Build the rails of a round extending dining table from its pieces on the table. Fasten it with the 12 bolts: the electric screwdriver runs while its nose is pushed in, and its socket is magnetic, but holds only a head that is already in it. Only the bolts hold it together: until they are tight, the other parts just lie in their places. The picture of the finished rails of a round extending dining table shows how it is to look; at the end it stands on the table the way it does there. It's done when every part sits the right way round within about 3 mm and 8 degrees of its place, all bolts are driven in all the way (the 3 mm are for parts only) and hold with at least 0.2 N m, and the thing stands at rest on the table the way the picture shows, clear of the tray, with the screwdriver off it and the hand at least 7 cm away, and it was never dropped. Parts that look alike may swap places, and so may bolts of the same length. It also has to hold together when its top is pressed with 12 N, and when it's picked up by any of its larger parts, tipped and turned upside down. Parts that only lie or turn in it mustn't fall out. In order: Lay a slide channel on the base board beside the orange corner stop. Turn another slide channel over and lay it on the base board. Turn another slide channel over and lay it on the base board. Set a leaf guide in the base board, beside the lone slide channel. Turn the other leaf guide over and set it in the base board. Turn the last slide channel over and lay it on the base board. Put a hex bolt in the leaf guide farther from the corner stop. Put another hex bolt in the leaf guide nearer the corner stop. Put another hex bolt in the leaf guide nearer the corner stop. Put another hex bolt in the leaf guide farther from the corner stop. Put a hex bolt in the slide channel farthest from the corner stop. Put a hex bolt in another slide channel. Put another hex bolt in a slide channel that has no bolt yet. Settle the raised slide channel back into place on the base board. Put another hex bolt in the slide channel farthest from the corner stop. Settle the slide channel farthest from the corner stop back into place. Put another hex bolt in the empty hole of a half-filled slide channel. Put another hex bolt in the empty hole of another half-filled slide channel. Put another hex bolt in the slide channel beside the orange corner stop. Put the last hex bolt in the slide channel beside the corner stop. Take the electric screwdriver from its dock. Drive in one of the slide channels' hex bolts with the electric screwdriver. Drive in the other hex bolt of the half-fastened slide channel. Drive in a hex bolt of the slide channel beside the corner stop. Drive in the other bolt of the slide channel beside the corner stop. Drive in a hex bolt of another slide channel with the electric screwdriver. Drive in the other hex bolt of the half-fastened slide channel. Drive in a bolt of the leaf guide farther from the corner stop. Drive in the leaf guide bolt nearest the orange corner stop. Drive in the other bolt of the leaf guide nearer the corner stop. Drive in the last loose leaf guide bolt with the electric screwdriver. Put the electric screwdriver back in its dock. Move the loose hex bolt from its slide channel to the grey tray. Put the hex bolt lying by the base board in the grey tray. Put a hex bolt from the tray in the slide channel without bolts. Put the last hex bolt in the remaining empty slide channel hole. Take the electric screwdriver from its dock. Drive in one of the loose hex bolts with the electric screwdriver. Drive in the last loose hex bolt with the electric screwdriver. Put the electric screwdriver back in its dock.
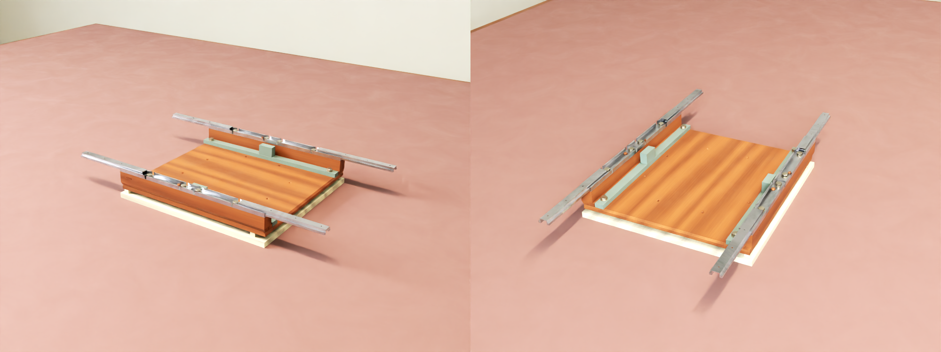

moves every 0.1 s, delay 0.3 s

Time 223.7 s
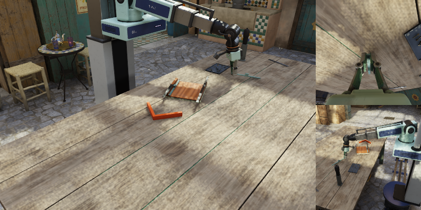C530 R605642585518598503483500599009e575580595

R500509500499500506500
R500508500499500505500
R500507500499500505500
R500507500499500505500
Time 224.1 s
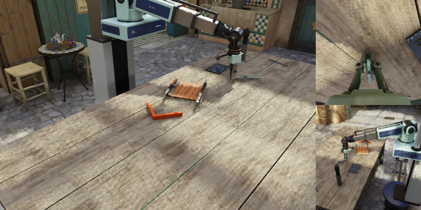C530 R605646585508600501483500599009e579584596

hold
R500504500500500502527
hold
hold
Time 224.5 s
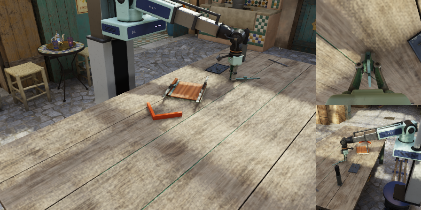C530 R604649585502600500483500599009e582586596

hold
hold
hold
hold
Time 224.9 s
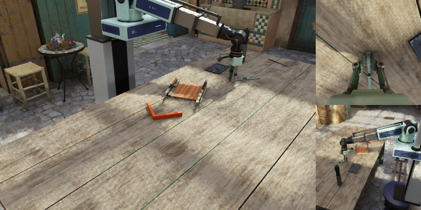C530 R604650585500600500483500599037e583586596

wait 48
R500497500
R500488500
R500476500500501500500
R502461500500505500500
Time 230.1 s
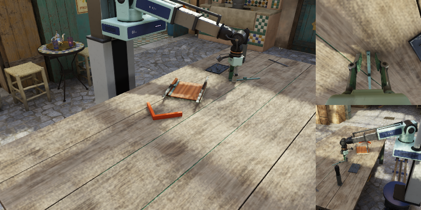C530 R604650585500600500483500599036e583587596

R504453501500509500500
R506460502500515500500
R508474502500520500500
R509488502500523500500
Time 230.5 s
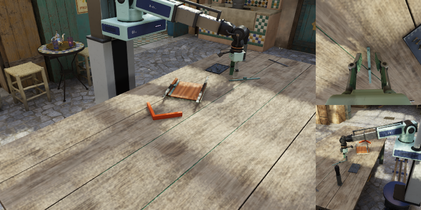C530 R605639585500600500487500599036e584577596

R510496502500524500500
R510499503500523500500
R510500503500523500500
R510500503500523500500
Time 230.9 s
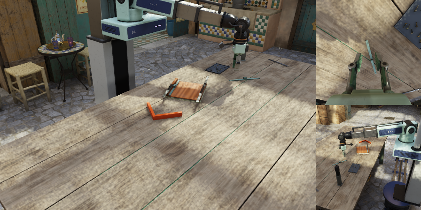C530 R607632585500600500508500600036e585572596

R509500503500524500500
R509500503500524500500
R509500503500524500500
R510500503500523499500
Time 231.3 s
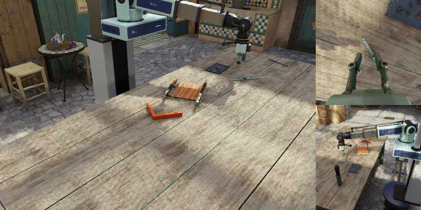C530 R611632586500600500534500594036e588572597

R510500503500523499500
R510500503500524500500
R510500503500524500500
R510500503500524500500
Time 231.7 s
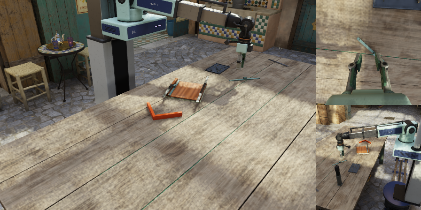C530 R614632588500600500561500580036e592572598

R509500503500523500500
R509500503500523500500
R510500503500523500500
R510500503500524500500
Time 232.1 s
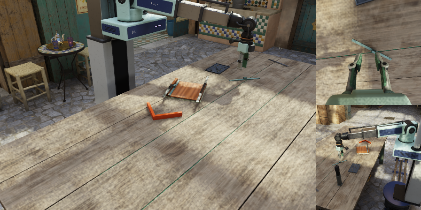C530 R617632588500600500578500563036e595572598

R510501503500523500500
R509504503500522500500
R508509502500519500500
R506518501500515499500
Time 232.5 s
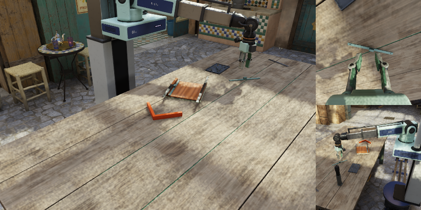C530 R621632590500600500593500537036e598572599

R504524501500510499500
R502525501
R501520501500502500500
R501512500
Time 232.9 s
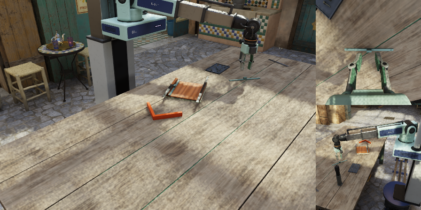C530 R623637590500600500598500518036e600576599

hold
hold
hold
hold
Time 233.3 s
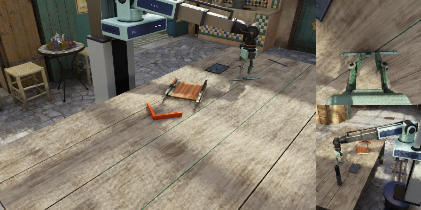C530 R623642590500600500599500517036e601580600

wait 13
R500501500
R499506500
R499512500
R499514500
R500513500
R500510500
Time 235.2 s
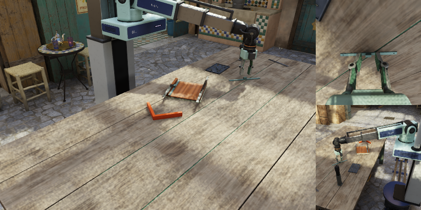C530 R623643590500600500599500517036e601581599

R500508500
hold
hold
R500500500500500500464
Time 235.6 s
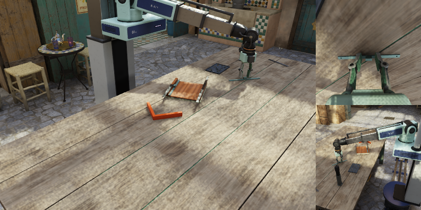C530 R623647590500600500599500517036e601585599

hold
hold
hold
hold
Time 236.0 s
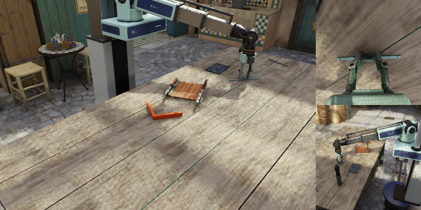C530 R623648590500600500599500517036e601586599

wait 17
R500499500
R500489500
R498477498
R490463493500496500500
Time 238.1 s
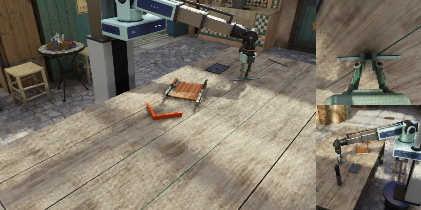C530 R623648590500600500599500517017e601586599

R480457487500492500500
R466464479500485500500
R455476472499481500500
R447489467499477500500
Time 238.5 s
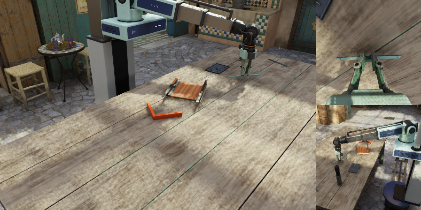C530 R621640589500600500598500519017e600581599

R445496465499476500500
R444499464499476500500
R444500464499476500500
R444500464499476500500
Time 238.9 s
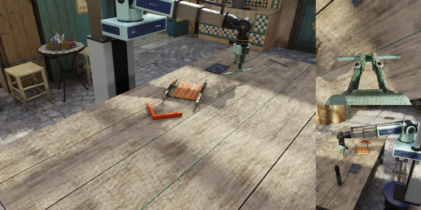C530 R607632580501600500592499539017e587572593

R444500464500476500500
R443500464500476500500
R443500464500476500500
R443500464499476500500
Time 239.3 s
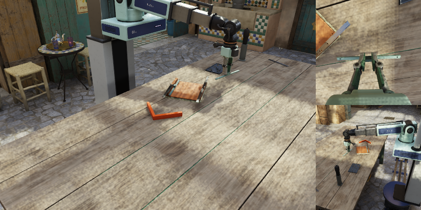C530 R589632568502600499578499563017e570572584

R444500465499476500500
R447500467499477500500
R452501469499479500500
R461505475499483501500
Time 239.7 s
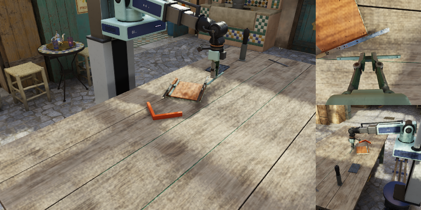C530 R570632556503600500558499582017e553571574

R470511481499487501500
R481515488500492501500
R490515494500495500500
R496511498500498500500
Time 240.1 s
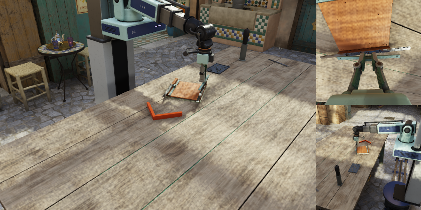C530 R554633547503600500538499593017e538572566

hold
hold
hold
hold
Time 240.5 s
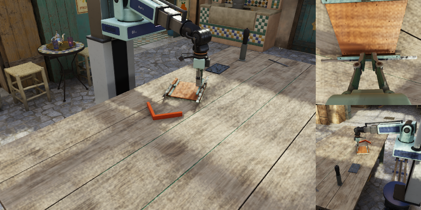C530 R551638545503600500532499595017e535576564

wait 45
R501506500500500501500
R501512500
R502516499
R501515500
R500512500
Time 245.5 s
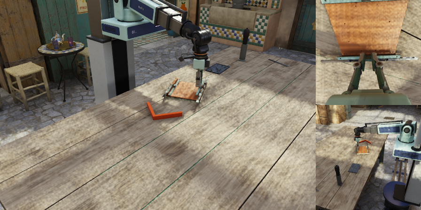C530 R551639545502600500532500595017e535576564

R500508500
hold
R500502500500500500514
R500501500500500500512
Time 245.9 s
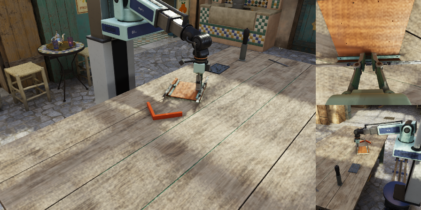C530 R551644544502600500532500595017e535581564

hold
hold
hold
hold
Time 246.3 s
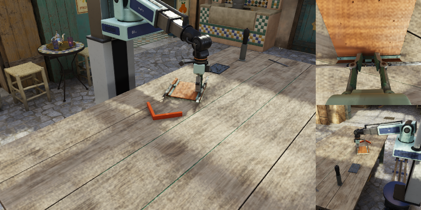C530 R551644544502600499532500595028e535581564

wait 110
R500495500
R500488500
R500480500
R500476500
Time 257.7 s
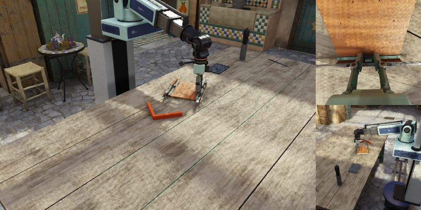C530 R551644544502600500532500595029e535581563

R500477500
R500481500
R500487500
hold
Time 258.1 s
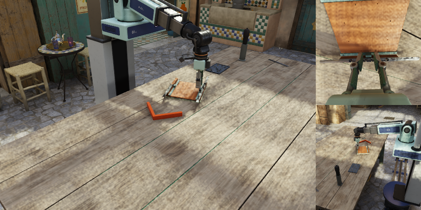C530 R551637544502600500532500595029e535575564

hold
hold
hold
hold
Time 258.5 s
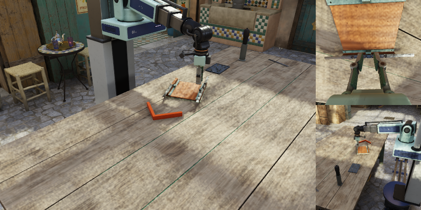C530 R551634544502600500532500595029e535573564

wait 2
B500505500
B500514500
B500525500
B500535500
B500545500
B500553500
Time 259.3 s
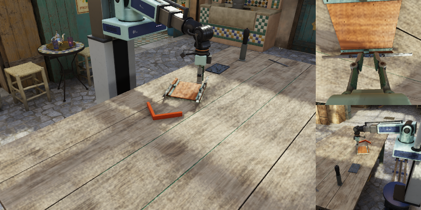C530 R553634547502600500532500595029e537572565

B500560500
B500564500
B500568500
B500571500
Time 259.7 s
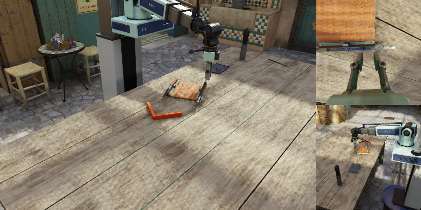C530 R567634561502600500532500595029e548572578

B501572499
B501571499
R500500499 B500568500
B500564500
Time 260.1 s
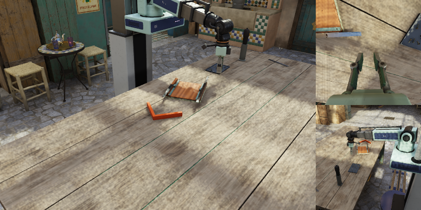C530 R586634582502600500532500595029e567572598

B500559500
B500552500
B500544500
B500535500
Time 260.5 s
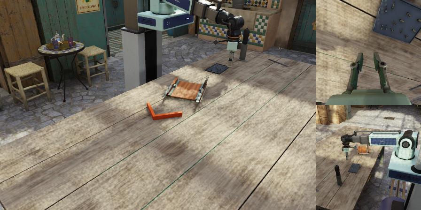C530 R607634604502600500532500595029e591572623

B500525500
B500515500
hold
hold
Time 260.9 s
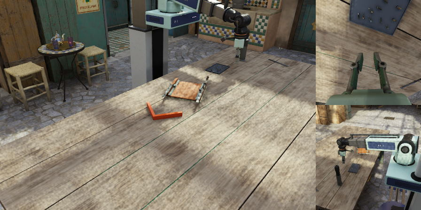C530 R618634615502600499532500595029e602572635

hold
hold
hold
hold
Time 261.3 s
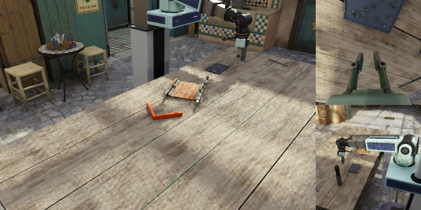C530 R618634616502600500532500595029e602572635

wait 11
R503499501500501500500
R510497503501503502500
R522495506501506504500
R538496509502509506500
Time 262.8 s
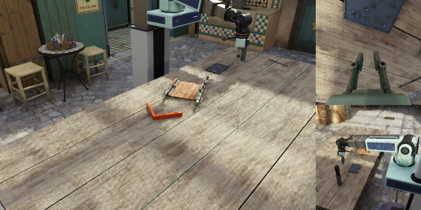C530 R618634616502600500532500595029e602572636

R551498513504513508500
R559500515505515509500
R562501517505516510500
R563500517506516510500
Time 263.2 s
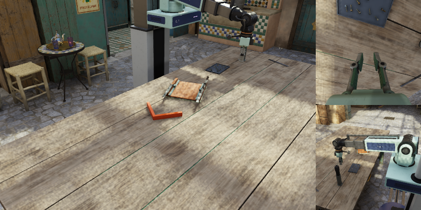C530 R626632618498600501539500592029e609571636

R564500517506516510500
R565500517507516509500
R564500518507516509500
R563499518508517508500
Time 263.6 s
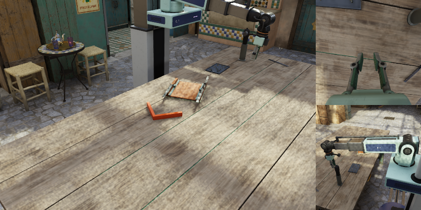C530 R649632624486598510557500582029e639573635

R563499518508517508500
R563499517509517507500
R564500518509516507500
R564499517510516507500
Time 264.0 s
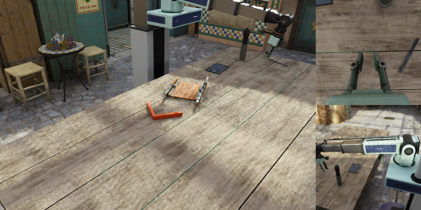C530 R667632629479596520570500572029e657574633

R562501517509515506500
R556507515509514505500
R547515513507512504500
R533523509505509503500
